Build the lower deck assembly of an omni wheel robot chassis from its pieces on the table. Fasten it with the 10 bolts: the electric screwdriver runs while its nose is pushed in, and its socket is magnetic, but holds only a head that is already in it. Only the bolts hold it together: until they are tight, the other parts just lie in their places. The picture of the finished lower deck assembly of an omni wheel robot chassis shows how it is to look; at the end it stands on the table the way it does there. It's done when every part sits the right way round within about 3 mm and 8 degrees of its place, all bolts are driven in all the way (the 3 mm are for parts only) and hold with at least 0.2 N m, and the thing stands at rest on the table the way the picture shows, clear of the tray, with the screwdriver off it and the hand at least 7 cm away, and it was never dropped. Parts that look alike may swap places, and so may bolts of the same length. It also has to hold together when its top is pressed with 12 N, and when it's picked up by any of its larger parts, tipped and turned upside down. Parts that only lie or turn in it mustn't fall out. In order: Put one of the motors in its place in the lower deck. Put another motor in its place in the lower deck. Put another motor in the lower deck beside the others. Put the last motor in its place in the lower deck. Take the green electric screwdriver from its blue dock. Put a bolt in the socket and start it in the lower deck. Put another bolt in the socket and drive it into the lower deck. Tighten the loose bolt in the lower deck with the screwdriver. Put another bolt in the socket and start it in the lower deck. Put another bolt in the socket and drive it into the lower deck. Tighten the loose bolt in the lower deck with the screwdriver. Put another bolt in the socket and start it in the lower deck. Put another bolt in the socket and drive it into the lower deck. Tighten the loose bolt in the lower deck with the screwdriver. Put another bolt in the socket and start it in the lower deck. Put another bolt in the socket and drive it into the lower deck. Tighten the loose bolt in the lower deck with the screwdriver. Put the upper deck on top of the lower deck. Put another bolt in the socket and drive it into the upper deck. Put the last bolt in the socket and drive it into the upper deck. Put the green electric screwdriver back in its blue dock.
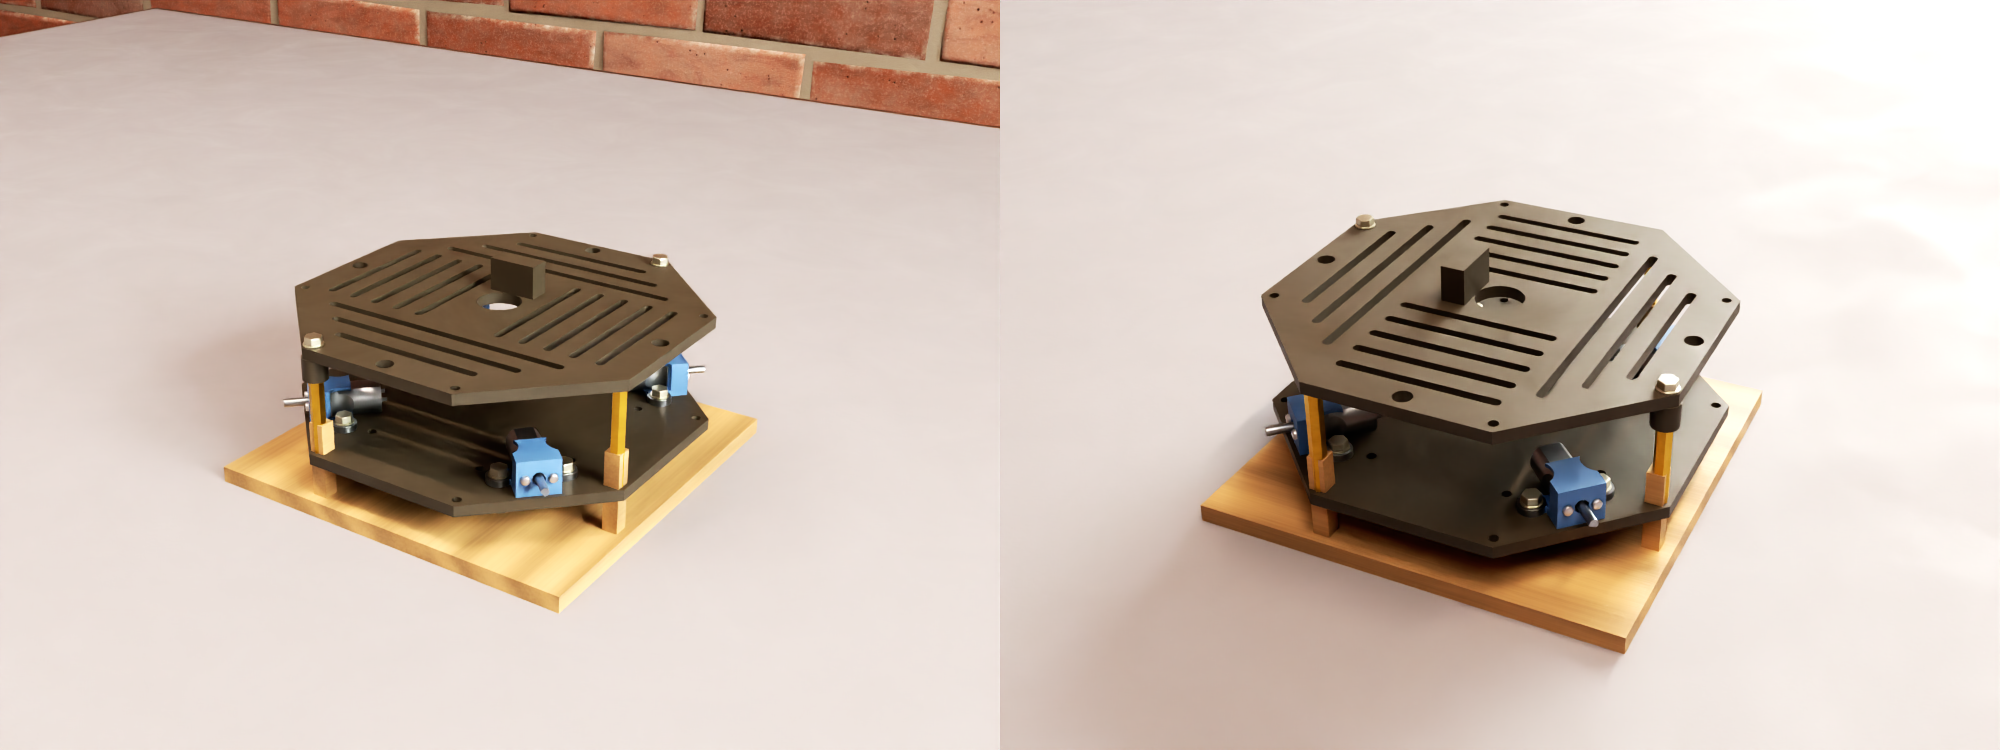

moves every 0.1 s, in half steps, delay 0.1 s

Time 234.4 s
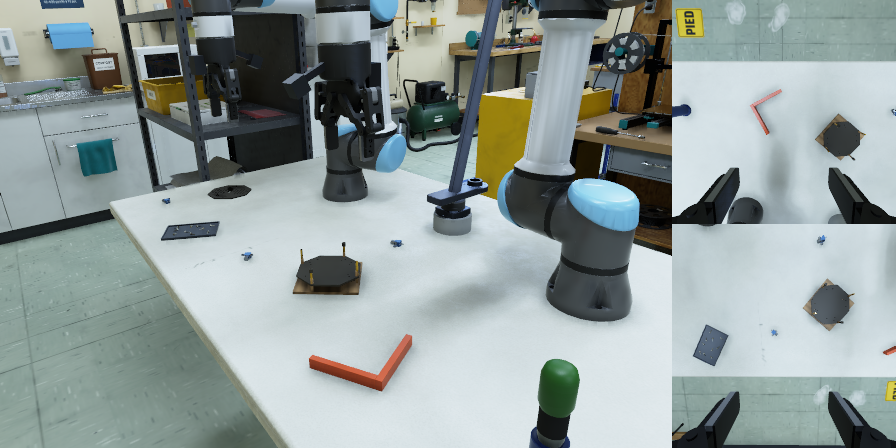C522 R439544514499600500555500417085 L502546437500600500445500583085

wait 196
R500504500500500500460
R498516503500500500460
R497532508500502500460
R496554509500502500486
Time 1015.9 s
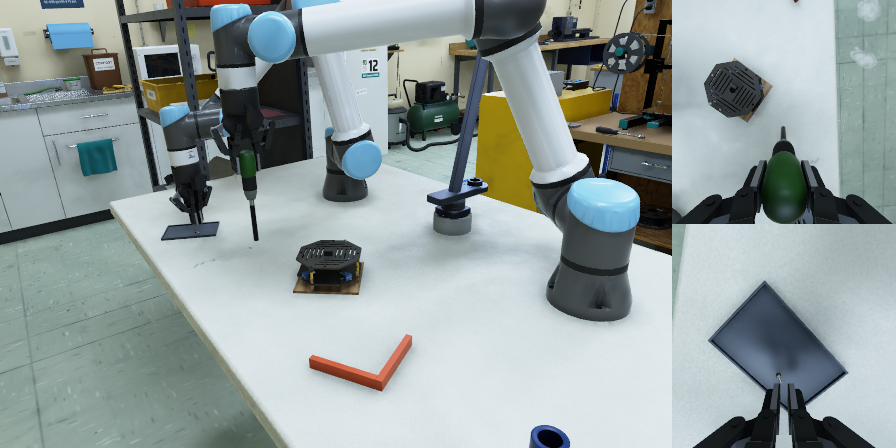C522 R398622570506600496551500586008 L450567503500600499412499452036

R503502500500438497500
R503502502500438497500
R502500501500444497500
R503500500500456497500
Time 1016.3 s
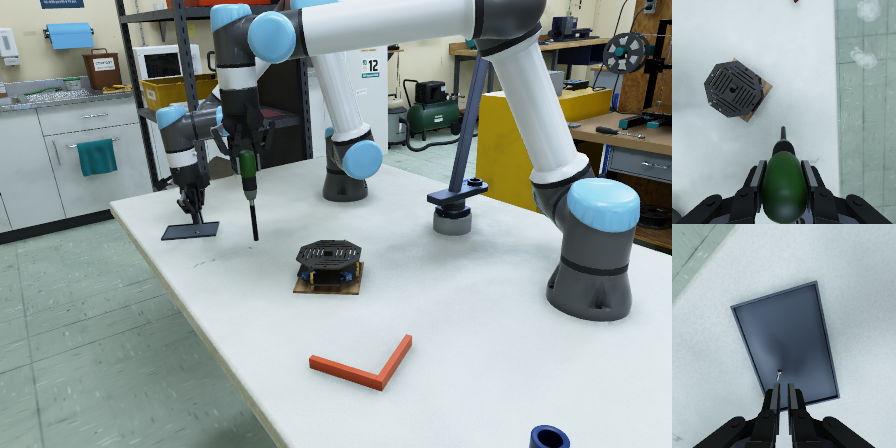C522 R398622570510600500507500600008 L450567503500600499412499452036

R503500500500472500500
R500500500500488500500
hold
R500500500500500500500
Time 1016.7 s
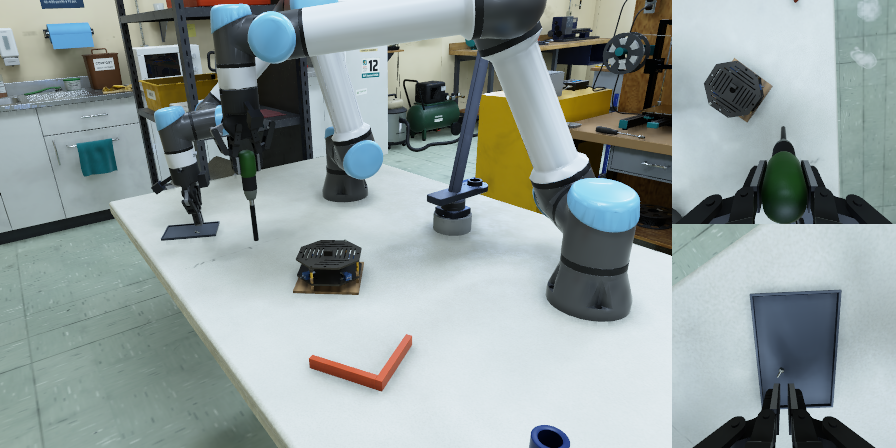C522 R398622570510599501494500600008 L450567503500600499412499452036

hold
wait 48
R500500500500510497500
R500498497500524493500
R499498494499538487500
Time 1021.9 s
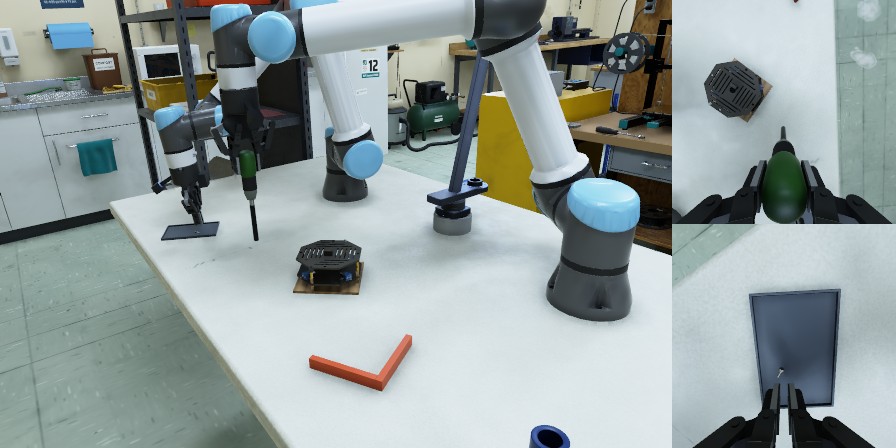C522 R398622570513599500502500600008 L450567503500600499412499452036

R499498492497550483500
R499500492497548483500
R500500493498538486500
R501500496496524492500
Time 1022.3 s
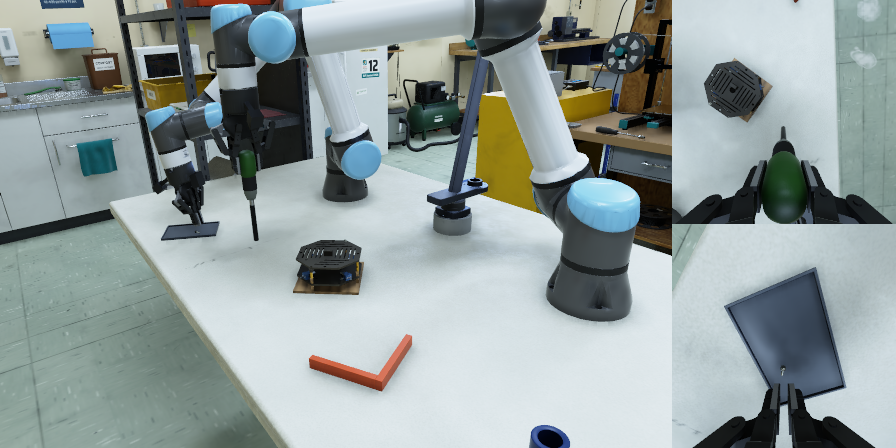C522 R398622568522597492536499593008 L450567503500600499412499452036

hold
hold
hold
hold
hold
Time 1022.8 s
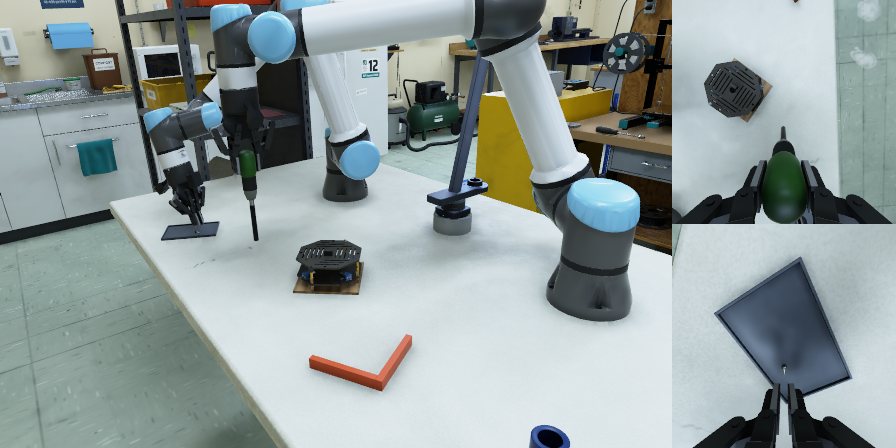C522 R398622568523597490540500592008 L450567503500600499412499452036

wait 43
R500502500
R500508500501498498500
R499510502501496498500
R499510502500496500500
R500510500
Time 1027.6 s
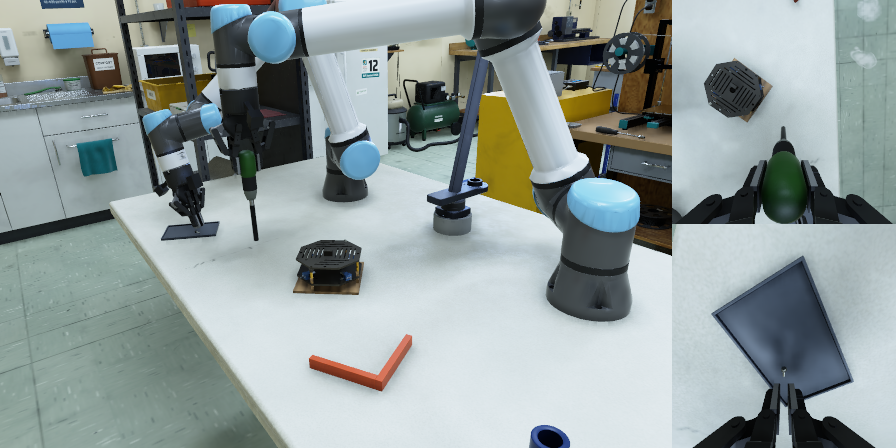C522 R398624568524597491538500593008 L450567503500600499412499452036

R500512500500496500500
R500512500
R500510500500496500500
R500508500
